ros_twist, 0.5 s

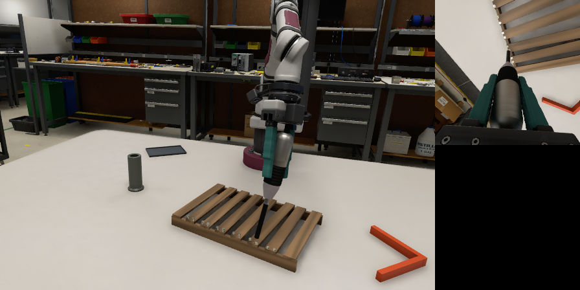R 532 86 186, 29 0 -96, -76 61 -23, 36. Camera 1126 136 428, -91 -27 -31, -29 96 3

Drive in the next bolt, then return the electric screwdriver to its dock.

twist: {linear: {x: 0.043, y: -0.050, z: 0.004}, angular: {x: 0.26, y: 0.32, z: -0.02}}
gripper: {position: 0.025}
